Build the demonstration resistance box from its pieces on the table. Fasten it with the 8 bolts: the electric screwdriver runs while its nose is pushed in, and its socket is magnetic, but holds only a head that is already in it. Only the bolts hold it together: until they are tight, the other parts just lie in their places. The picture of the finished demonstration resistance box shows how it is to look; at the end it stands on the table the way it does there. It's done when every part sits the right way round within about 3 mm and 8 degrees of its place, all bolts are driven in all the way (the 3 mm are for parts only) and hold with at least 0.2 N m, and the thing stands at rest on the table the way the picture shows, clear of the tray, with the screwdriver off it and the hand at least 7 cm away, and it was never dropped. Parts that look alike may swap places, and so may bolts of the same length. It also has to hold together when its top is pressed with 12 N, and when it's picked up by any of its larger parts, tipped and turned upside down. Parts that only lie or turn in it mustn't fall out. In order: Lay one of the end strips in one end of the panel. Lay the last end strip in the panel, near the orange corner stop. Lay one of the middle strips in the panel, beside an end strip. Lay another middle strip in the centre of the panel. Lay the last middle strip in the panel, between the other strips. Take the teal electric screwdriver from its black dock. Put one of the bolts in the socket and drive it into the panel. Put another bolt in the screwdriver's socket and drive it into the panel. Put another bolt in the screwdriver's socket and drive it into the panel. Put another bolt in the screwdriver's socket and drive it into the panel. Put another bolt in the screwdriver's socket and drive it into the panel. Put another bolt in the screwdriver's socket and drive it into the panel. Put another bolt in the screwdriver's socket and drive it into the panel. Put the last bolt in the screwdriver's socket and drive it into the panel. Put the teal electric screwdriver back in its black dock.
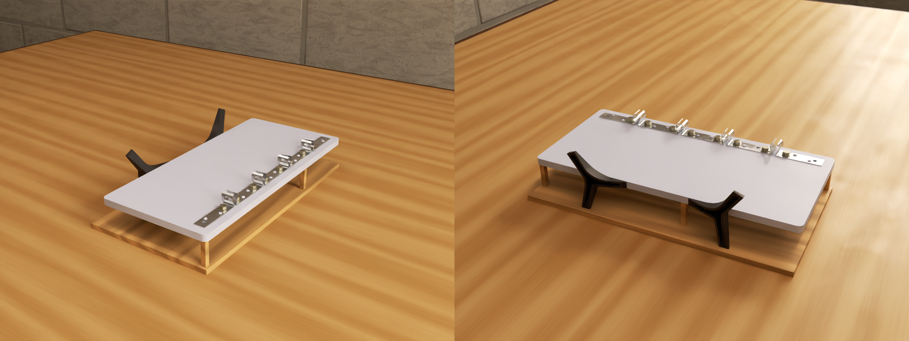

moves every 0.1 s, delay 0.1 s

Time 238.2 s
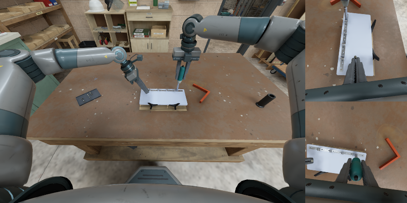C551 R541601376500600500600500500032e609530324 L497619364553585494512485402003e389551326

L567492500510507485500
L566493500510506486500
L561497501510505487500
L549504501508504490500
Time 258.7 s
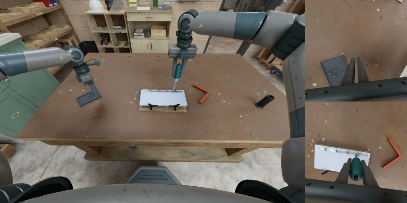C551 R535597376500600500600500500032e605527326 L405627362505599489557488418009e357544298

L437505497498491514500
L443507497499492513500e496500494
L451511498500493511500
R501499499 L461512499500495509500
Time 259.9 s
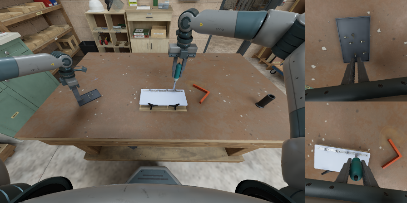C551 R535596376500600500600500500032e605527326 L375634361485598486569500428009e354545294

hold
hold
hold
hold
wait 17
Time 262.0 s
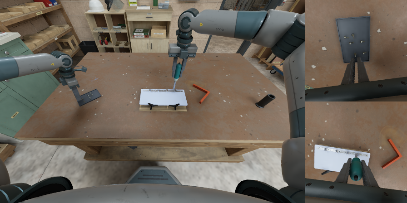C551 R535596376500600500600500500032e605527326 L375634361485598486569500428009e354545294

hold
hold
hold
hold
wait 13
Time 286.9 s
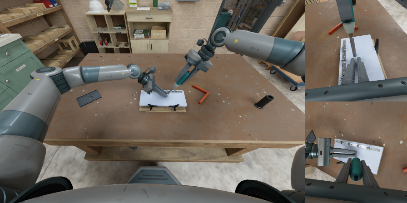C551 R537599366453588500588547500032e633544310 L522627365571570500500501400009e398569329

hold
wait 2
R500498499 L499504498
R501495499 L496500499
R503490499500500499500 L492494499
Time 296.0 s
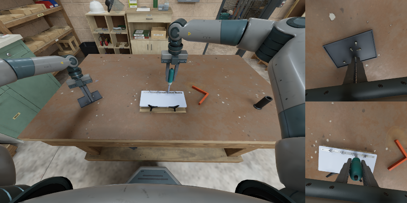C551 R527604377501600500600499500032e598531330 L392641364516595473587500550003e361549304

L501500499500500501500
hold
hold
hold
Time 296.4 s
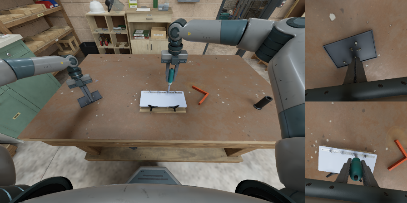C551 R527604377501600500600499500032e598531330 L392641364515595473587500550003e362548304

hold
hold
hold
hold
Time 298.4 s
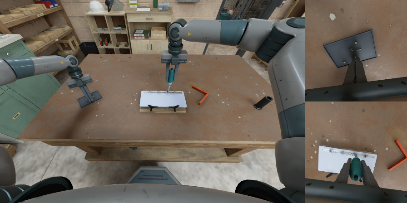C551 R527605376501600500600499500032e598531330 L392640363515595473587500550003e361547303

L534479500505515491500
L548484499507521487500
L559489499509526484500
L565492498511529483500
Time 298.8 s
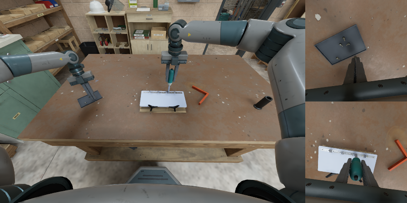C551 R527605377501600500600499500032e598531330 L404634364521595476594488532003e361547304

L568491498513530482500e506505507
L568491497514529482500
R500504499501501500500 L569491497515529483500
L568492498516529483500
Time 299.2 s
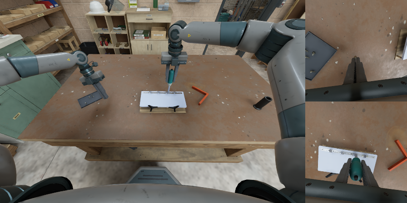C551 R527607377501600500600499500032e598532330 L427632363532593481594466495003e363550306

L569490500517529484500
L570488502517528484500e516510516
L571488501518527485500
L571488500519527485500
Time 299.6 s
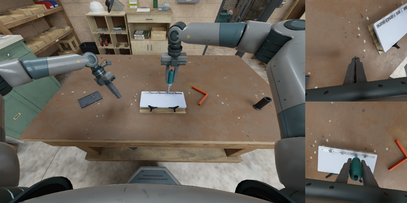C551 R527606377501600500600499500032e598532330 L451629364543589486578455456003e368553311

R501503499 L570488499521527485500
L569489498521527486500
L567490498522526486500e522513517
L568491497523525487500
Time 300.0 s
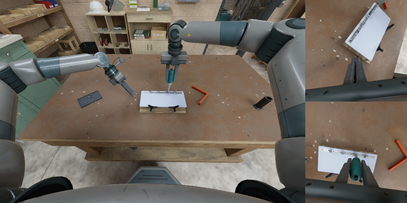C551 R527605376501600501600499500032e598532330 L475624364554584491550460424003e375557317

L568490497524525487500
L568487498525524488500
L564490500524523488500
L559496501523520490500
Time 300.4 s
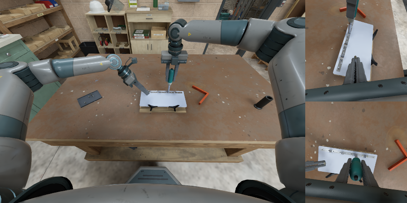C551 R527604376501600500600499500032e598531330 L498620364564577497519480404003e384560323

L547506502518516492500
L531516502512510494500
L516521501506505497500
L505520501
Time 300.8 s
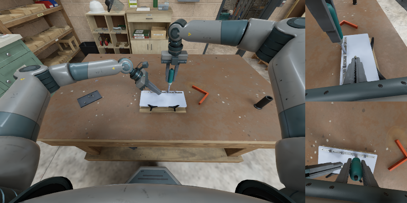C551 R527604376500600500600500500032e598531330 L513623365570571499500499400003e391568326

L501516499e503507500
L500512499
L500509499
L500507499
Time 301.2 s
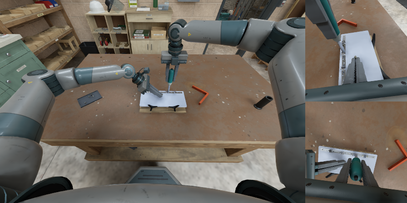C551 R527605376501600501600499500032e598531330 L514629365570571500499500400003e392570326

L500504499
L500504499
hold
hold
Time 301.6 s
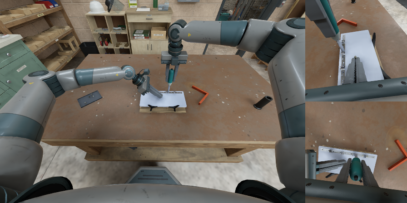C551 R527605377501600501600499500032e598531330 L514629365571571500500500400003e392571326

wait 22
R500502500
R501500500
R501497500
R501495500
R500494500
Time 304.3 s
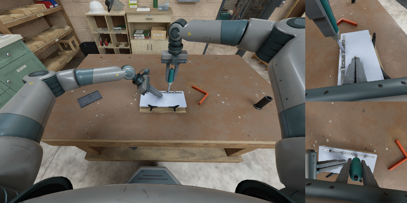C551 R527604376500600500600500500032e598531330 L514629365571571500500500400003e392571326

R500490499
R500488499
R500487498
R500484496500500501500
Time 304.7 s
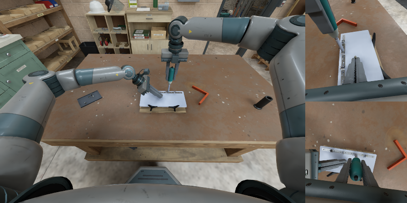C551 R527601376501600501600499500032e598529329 L514629365571571500500500400003e392571326

R500476493500500502500
R496474483499500506500
R490478471499500511500
R485491468499500514500e525505490
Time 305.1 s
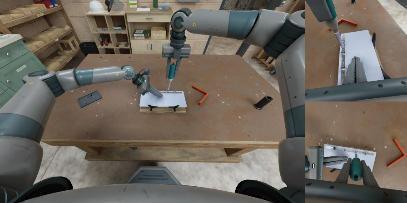C551 R525594372495600501600505500032e602527327 L514629365571571500500500400003e392570326

R485504473499500512500
R488512483499500508500
R493513492
R497509497
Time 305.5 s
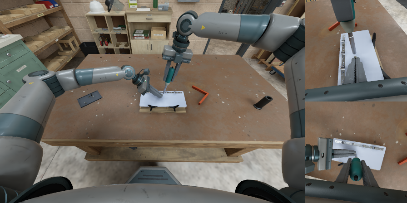C551 R521597365483599500599517500032e608530325 L514629365571571500500500400003e392570326

L500503499
hold
hold
hold
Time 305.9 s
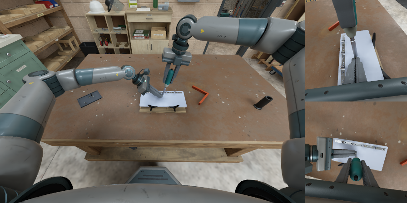C551 R521598364483599500599517500032e608531325 L514629365571571500500500400003e392570326

hold
hold
hold
hold
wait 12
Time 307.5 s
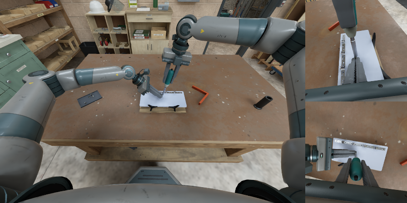C551 R521598364483599500599517500032e608531325 L514629365571571500500500400003e392570326

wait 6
R500499500
R499500501
hold
R499500501
R500501500
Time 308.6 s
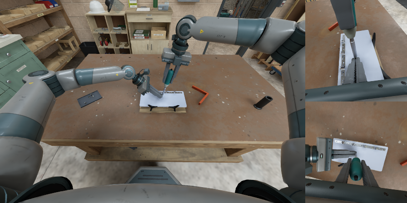C551 R520598365483599500599517500032e607531326 L514629365571571500500500400003e392570326

R500504499
R500507499
hold
hold
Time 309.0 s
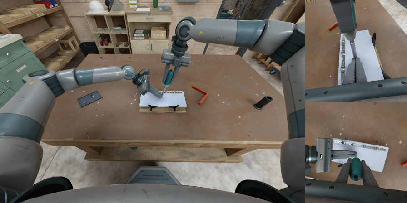C551 R520599365483598500598517500032e607532326 L514629365571571500500500400003e392570326

R500501499
R500500499 L500503499500500500500
hold
hold
R500501499500500500500
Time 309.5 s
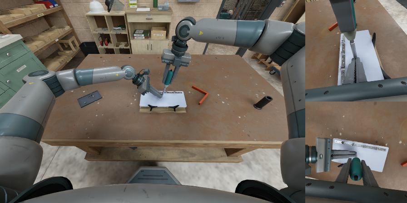C551 R520599365483599500599517500032e607532326 L514629365571571500500500400003e392571326

hold
hold
hold
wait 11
L500504499500500501514
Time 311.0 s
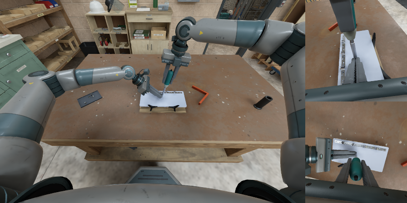C551 R520599365483599500599517500032e607532326 L514629365571571500500500400003e392571326

R500500499 L500504499500500501507
R500497499
hold
hold
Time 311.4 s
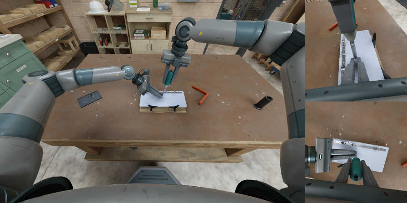C551 R520599365483599500599517500032e607532326 L514629365571571500500500400009e392571326

hold
hold
R501495499 L498501498
R502491499 L494496498
R503484503500500499500 L486486498499499501500
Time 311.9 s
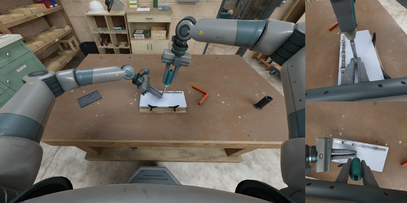C551 R520598365483599500599517500032e607531325 L513629365571571500500500400009e391570325

R503477508500500496500 L475474497497497501500
R501480519500500491500 L461473496490492502500
R498488530500500487500 L447483496482486504500
R496504530500500487500e456493516 L439494495475480506500
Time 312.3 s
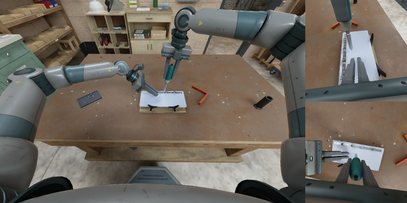C551 R521592371491600499600509500032e600527328 L502622364569572499508491401009e382565321

R497516523501500490500 L436501494471477507500
R499520512 L435503494470475509500
R501518503 L434503494471475510500e473486480
R501510500 L435505495471474510500
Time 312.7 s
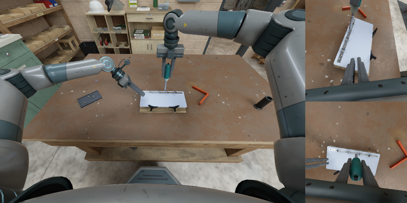C551 R520598377500600500600500500032e593528330 L479623362564577492537460416009e372561313

R501505499 L435507495472474511500
L436508495472473511500
L436507496473473512500e485488486
L434506496473473513500
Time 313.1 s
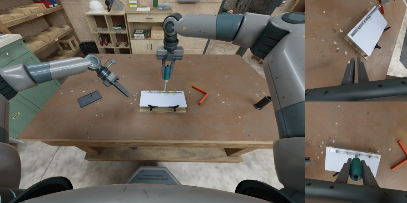C551 R520600377500600500600500500032e593529331 L457625360558580485566443450009e364557306

L432504496473473514500
L432504495474473514500
L435504494475472515500
L436505494476472516500
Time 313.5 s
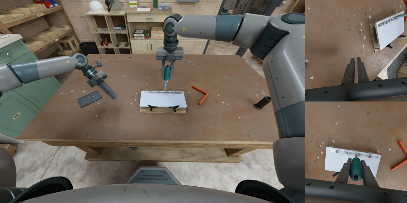C551 R520600377500600500600500500032e593529331 L431628358551583476585448500009e359554301

L435504495476472517500e497490496
L435505495477472517500
L436505496478472517500
L438507494479473518500
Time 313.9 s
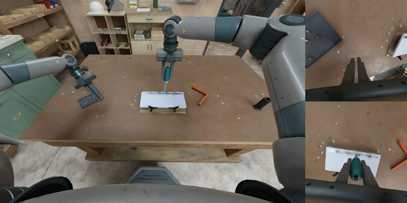C551 R520603377500600500600500500032e593530331 L408632357544584469586470542009e357553298

L441507494481474518500
L447508495483477516500
L453511495486481514500
L467513497490487510500
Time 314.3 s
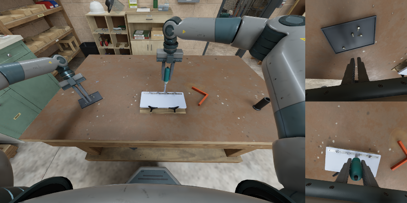C551 R521603377500600500600500500032e593530331 L391635355540584464575493566009e357553298

L481514497495493506500
L494510498
L499505498
hold
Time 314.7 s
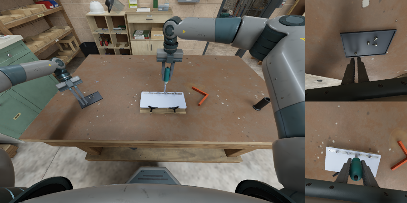C551 R521603377500600500600500500032e593530331 L386639355538584462571500570009e358555299

hold
L501498499500500501500
hold
hold
L501499499
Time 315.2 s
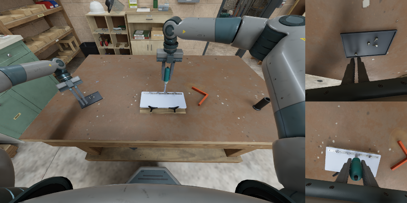C551 R521603377500600500600500500032e593530331 L386639355537585462571501570009e358555299

hold
hold
hold
hold
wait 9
